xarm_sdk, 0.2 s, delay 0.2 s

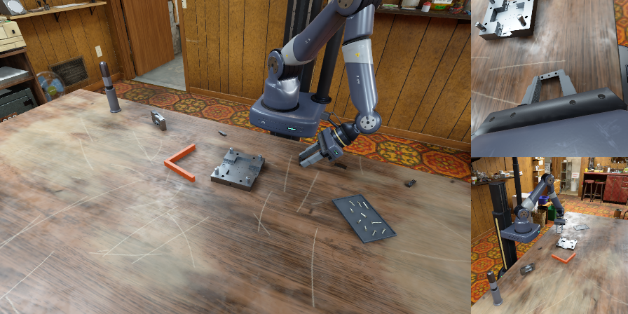R 355 177 776, 22 -68 -70, -95 -31 0, 38. Base. Camera 1108 249 1318, -74 -32 -60, -41 91 2
arm.set_servo_cartesian([354.9, 176.7, 775.6, 180.0, -45.3, -71.8])
arm.set_gripper_position(291)
base.move(0.0, 0.0, 0.0)

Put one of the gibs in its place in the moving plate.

arm.set_servo_cartesian([355.9, 176.5, 779.0, 179.9, -45.4, -71.7])
arm.set_gripper_position(0)
